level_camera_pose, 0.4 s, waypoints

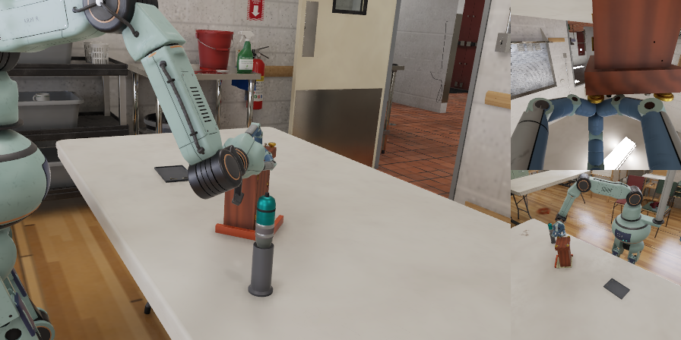R 24 274 1069, 32 2 95, -80 -53 28, 1, tips 0 -8 133, 7 5 132, -8 4 132. Base. Camera 494, 2 29 96, 100 -6 0
R506568517532502595420447528001t500500500i500500500m500500500 B500500500

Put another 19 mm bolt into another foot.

R506568517532502595420447528014t500493500i506503500m494503501
